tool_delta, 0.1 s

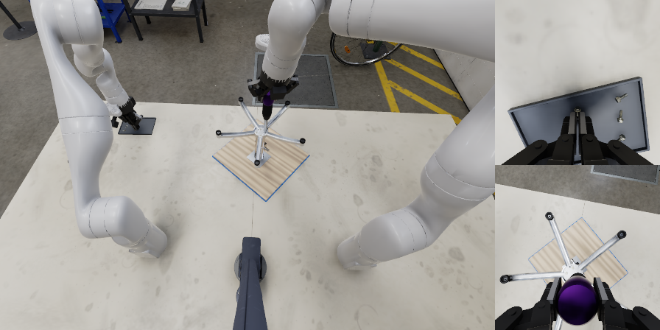R 62 472 513, -7 93 36, 99 1 15, 36. L -492 782 664, 0 100 0, -96 0 27, 2. Camera 1570, 0 86 51, 100 0 0

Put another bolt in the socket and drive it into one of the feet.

R497501506500500500491 L501499502500500500498
